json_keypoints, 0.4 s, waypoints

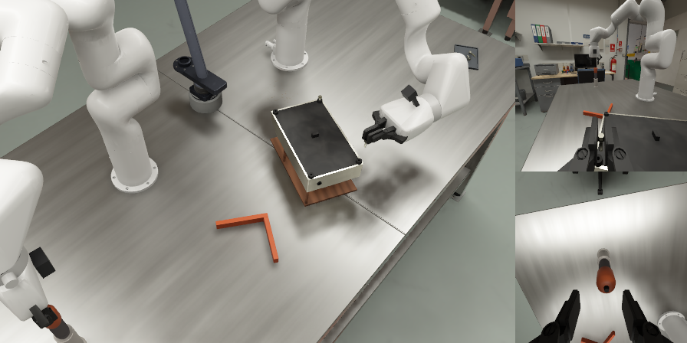R 340 -718 246, 0 0 -100, -99 16 0, 55. L 531 59 195, -32 -95 -1, -95 32 -1, 8. Camera 857 -725 1065, -41 46 -79, 75 67 0
{"right": {"points": [339.2, -718.2, 365.6, 376.8, -723.9, 245.7, 302.5, -711.6, 245.5]}, "left": {"points": [569.4, 173.4, 196.0, 518.3, 63.9, 195.0, 544.7, 55.1, 195.1]}}

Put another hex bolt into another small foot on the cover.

{"right": {"points": [339.1, -718.3, 365.6, 376.7, -724.1, 245.7, 302.5, -711.8, 245.5]}, "left": {"points": [568.6, 158.1, 173.7, 521.9, 47.2, 173.9, 541.3, 40.8, 173.9]}}
